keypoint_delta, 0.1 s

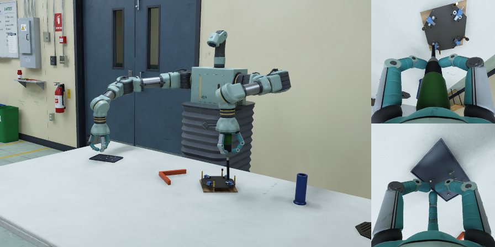R -427 494 1800, 0 100 1, 100 0 -3, 10, tips 0 -13 132, 11 6 132, -11 6 133. L 181 379 1405, 5 100 -2, -39 4 92, 24, tips 0 20 131, 14 -12 132, -19 -7 132. Base. Camera 538, 1 18 98, 100 -3 0

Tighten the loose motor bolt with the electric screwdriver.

R500500500496500501505500501t500500500i500500500m500501499 L503506483501498500488503528t500486490i481514482m523510482 B500500500
